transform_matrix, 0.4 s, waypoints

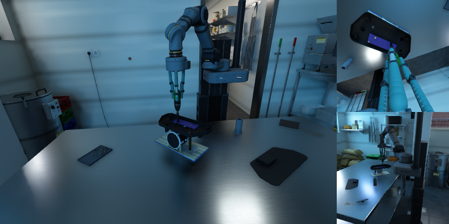R 477 -367 270, -2 0 -100, 37 -93 -1, 35. Base. Camera 1288 -438 512, -93 2 -37, 5 100 -5
matrix: 0.927 0.375 -0.019 0.477 0.375 -0.927 0.004 -0.367 -0.016 -0.011 -1.000 0.270; gripper: 0.035
base: 0.000 0.000 0.000

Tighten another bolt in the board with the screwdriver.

matrix: 0.927 0.373 -0.030 0.476 0.374 -0.928 0.011 -0.365 -0.024 -0.022 -0.999 0.265; gripper: 0.000
